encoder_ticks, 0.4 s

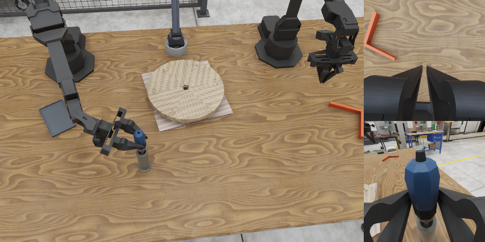R joints 16 28 85 82 50 77, 576 -164 940, 32 88 -35, 94 -34 0, 31. L joints 0 -7 103 0 78 0, 400 469 957, 10 0 -100, -1 -100 -1, 6. Camera 1031 -111 1744, -54 8 -84, 11 99 2
2226,2362,3016,2977,2623,2920,31,2052,1968,3225,2044,2936,2045,6

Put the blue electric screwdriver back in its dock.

2226,2368,3033,3001,2615,2887,21,2052,1968,3225,2044,2936,2045,6
